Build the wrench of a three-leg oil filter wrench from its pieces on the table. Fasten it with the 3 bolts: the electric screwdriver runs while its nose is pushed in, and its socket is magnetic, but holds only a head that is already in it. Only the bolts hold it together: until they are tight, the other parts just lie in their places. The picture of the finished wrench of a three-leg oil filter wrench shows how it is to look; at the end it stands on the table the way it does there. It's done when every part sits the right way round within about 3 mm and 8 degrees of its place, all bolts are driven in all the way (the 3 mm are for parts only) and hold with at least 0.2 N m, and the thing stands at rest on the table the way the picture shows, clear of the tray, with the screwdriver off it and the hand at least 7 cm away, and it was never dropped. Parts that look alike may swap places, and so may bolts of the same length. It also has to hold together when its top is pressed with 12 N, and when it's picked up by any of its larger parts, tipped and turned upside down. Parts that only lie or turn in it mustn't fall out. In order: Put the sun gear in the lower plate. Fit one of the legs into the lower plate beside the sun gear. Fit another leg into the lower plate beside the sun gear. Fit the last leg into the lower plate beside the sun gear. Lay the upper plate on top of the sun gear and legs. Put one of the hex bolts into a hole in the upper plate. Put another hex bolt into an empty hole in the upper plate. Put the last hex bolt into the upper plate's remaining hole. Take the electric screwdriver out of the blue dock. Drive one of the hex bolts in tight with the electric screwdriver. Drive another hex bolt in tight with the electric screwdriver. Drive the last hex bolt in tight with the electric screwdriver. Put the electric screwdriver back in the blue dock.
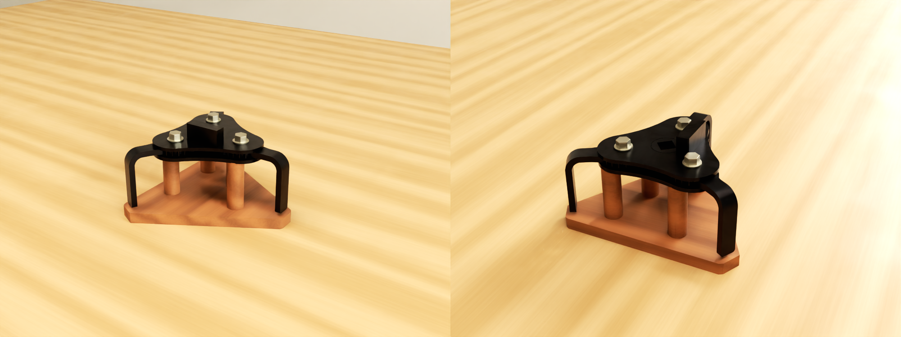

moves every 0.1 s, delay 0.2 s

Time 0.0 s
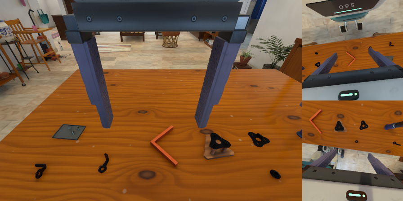C536 R594545300502600501600498499128e621496233 L501539286501600501400501499128e430498285 E500536

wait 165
B500500498
R502500498500501500500 L502500500500501500500 B500500492
R506500494500502500500 L505500500500502500500 B500500484
R509500490500502500500 L508500499500503500500 B500500476
R510500489500503500500 L509500499500503500500 B500500469
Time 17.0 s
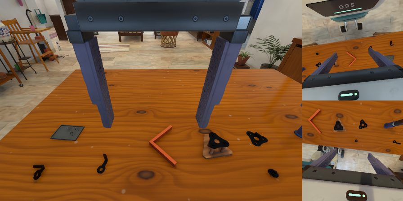C536 R595545299502600501600498497128e622496232 L502539286501600501400501501128e431498285 E500536

R510500489500503500500 L509500500500503500500 B500500462
R510500489500503500500 L508500500500503500500 B500500456
R509500490500503500500 L508500499500503500500 B500500450
R508500490499503500500 L507500499500503500500 B500500444
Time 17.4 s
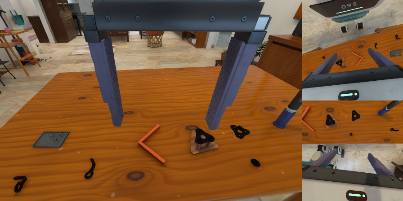C536 R599545294501600501600499493128e626501228 L506539286501600501400501506128e435498286 E500536

R508500490499503500500 L507500499 B500500438
R508500490500503500500 L507500499501502500500 B500500434
R507500491 L506500499501503500500 B500500430
R505500493500502499500 L505500499 B500500426
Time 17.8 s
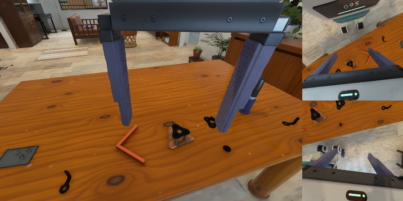C536 R603545290501600501599499488128e628505225 L509539286501600501400501509128e438498286 E500536

R504500494 L505500499500502500500 B500500423
R504500494499501500500 L504500499 B500500421
R504500495499501500500 L503500500500501500500 B500500420
R502499497 L502500500 B500500419
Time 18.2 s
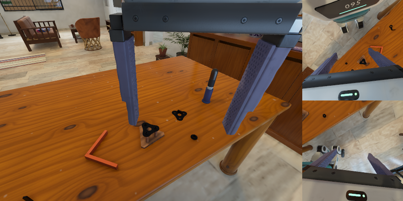C536 R605545287501600501599499486128e630508223 L511539285501600501401500512128e440498286 E500536

R501500498500501500500 B500500419
R501500498 L501500499 B500500419
B500500420
R499500501 L499500500 B500500422
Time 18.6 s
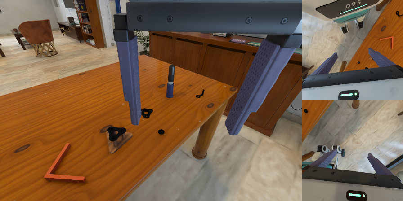C536 R605545286501600501599499485128e630509222 L512539285501600501401500513128e441498286 E500536

R498500503500499499500 L498500501 B500500425
R497499504 L497500501500499499500 B500500429
R496499505500499500500 L496500500 B500500433
R495500506500498500500 L495500500500498500500 B500500437
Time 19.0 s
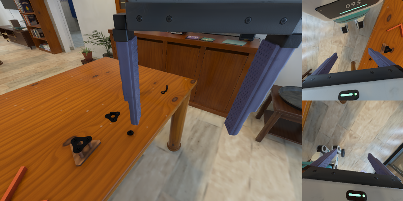C536 R605545287502600501599498486128e629507223 L511539286501600501401501512128e440498286 E500536

R495500507 L495500501 B500500442
R494500507500498500500 L495500501500498500500 B500500448
R493500508500497500500 L494500501500498500500 B500500454
R493500509500497500500 L493500501500497500500 B500500460
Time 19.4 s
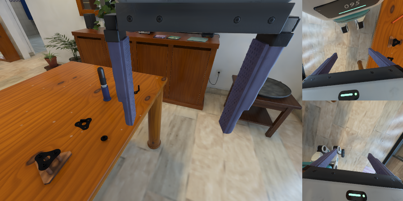C536 R602545290501600501599499488128e628505225 L509539286501600501400501510128e438499286 E500536

R492500510500498500500 L492500501500497500500 B500500466
R491500510500497500500 L492500501500497500500 B500500474
R491500511500497500500 L492500500500497500500 B500500482
R490500512500497500500 L491500501500497500500 B500500489
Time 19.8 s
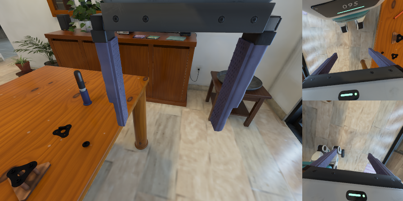C536 R599545294501600501600499493128e626501228 L506539286501600502400501505128e435499286 E500536

R489499512500497500500 L491500501500497500500 B501500495
R491500510500497500500 L492500500500497500500 B507500499
R493500508500498500500 L494500500 B518500501
R496501506500498500500 L497501502499499500500 B530500500
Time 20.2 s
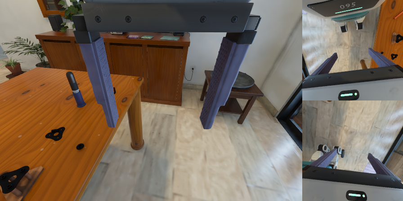C536 R595545299502600501600498498128e622497233 L502539286501600502400501500128e431499286 E500536

R498501504 L498501503499499500500 B541500500
B550500499
B556500499
B560500500
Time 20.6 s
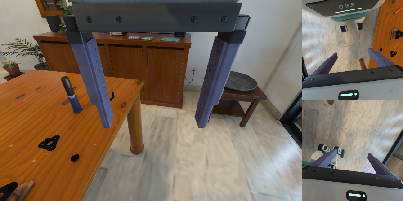C536 R594545300502600501600498499128e621496234 L501539287501600502400501499128e430499286 E500536

B563500500
B563500499
B560500499
B556500500
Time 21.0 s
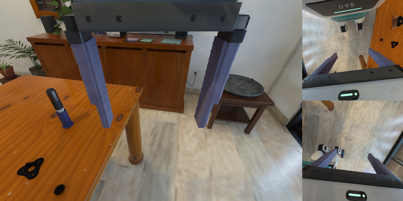C536 R594545300502600501600498499128e621496233 L501539286501600501400501499128e430499285 E500536

B549500500
L500500499 B540500500
R500500499 B530500500
B519500500
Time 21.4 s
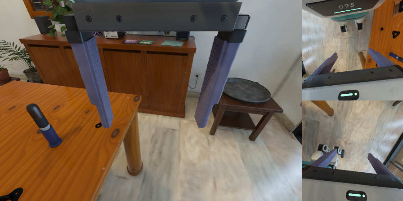C536 R594545300502600500600498499128e621495233 L501539286501600501400501499128e430499285 E500536

hold
R499499499 B500500503
R497499501 L498499498500499500500 B499500510
R494500507500498500500 L494500500500498500500 B501500518
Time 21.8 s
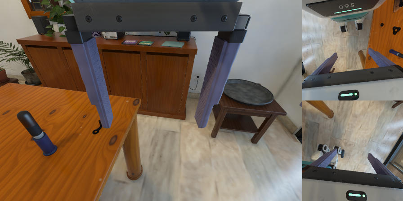C536 R593545300502600500600498499128e621495234 L501539286501600501400501499128e430499286 E500536

R491501511500497500500 L491501502500497500500 B502500525
R489500511500497500500 L491500501500497500500 B502500532
R489499509500497500500 L492500499500497500500e492497497 B502500539
R489500509500497500500 L492500499500497500500 B502500545
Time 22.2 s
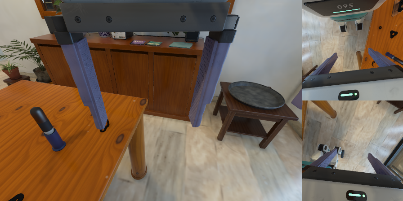C536 R590545304502600500600498503128e619493237 L498539286501600501400501495128e427499285 E500536

R490500510501497500500 L492500500500497500500 B502500551
R491500509501497500500 L493500500500497500500 B503500557
R491500508500497500500 L493499499500497500500 B503500562
R491500508500498500500 L493500500500498500500 B503500566
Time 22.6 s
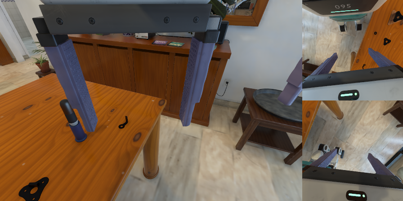C536 R585545308502600501600498508128e615491241 L494539286501600501400501491128e423499284 E500536

R492500506501498500500 L494500499500498500500 B503500570
R493500505501498500500 L495500499500498500500 B503500574
R493500505500498500500 L495499499500498500500 B503501577
R494500504 L495500500 B503501579
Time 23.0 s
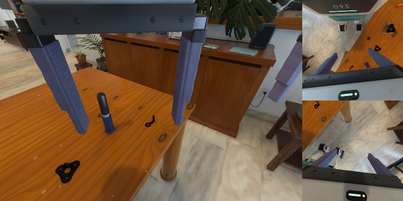C536 R582545311502600501599498511128e613489244 L492539286501600502401501487128e421499284 E500536

R495500503500499500500 L496500500500499500500 B503500581
R498500502 B504500582
R499500502501499500500 B504500582
L499500500 B503500581
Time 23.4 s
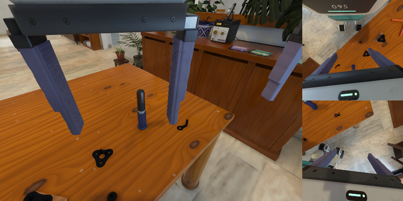C536 R580545312502600500599498513128e611489246 L490539286501600501401501486128e419499284 E500536

B503500580
R501499498 B503500578
R502500498500501500500 L502500500 B503500576
R503500498 L503500500 B503501573
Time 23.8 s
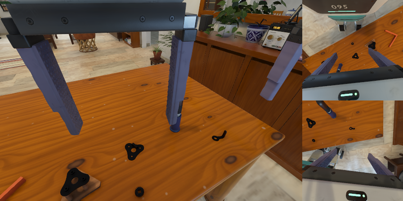C536 R580545313502600501599498513128e611488246 L490539286501600501401501486128e419499283 E500536

R504500497500501500500 L503500501500501500500 B503501569
R505500496500502500500 L503500501500502500500 B503500565
R507500495 L505500500 B503500561
R508500494500502501500 L506500500500502500500 B503500555
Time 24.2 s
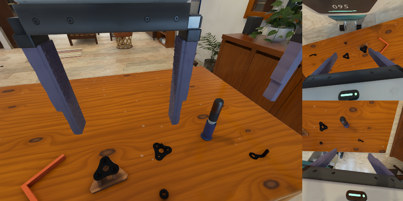C536 R582545311502600501599498511128e613489244 L491539286501600501401501487128e421499284 E500536

R508500493 L506500501500502500500 B502500549
R508500492500502500500 L507500500500502500500 B501500544
R509500492501503500500 L507500500500503501500 B501500537
R509500492500503500500 L507500500500503500500 B502500530
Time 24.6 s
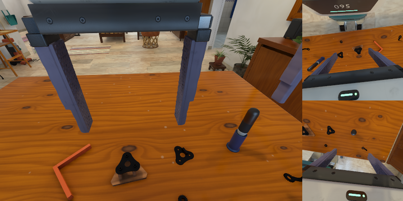C536 R585545308501600500600499508128e615491241 L494539286501600501401501490128e423499284 E500536

R511501491500503500500 L508500501500503500500 B501500523
R511500491500503500500 L508500501500503500500 B501500516
R510499489500503500500 L508500499500503500500 B500500509
R510500490500503500500 L509500500500503500500
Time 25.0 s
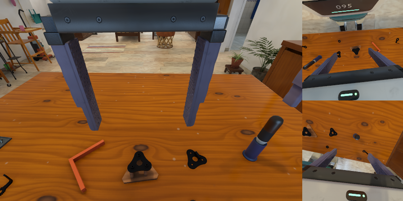C536 R589545305501600501600499504128e619493237 L497539286501600501400501495128e427499285 E500536

R509501491500503500500 L508500500500503500500
R507500493 L505500500
R504500496499501500500 L502500500500501500500
L501500500
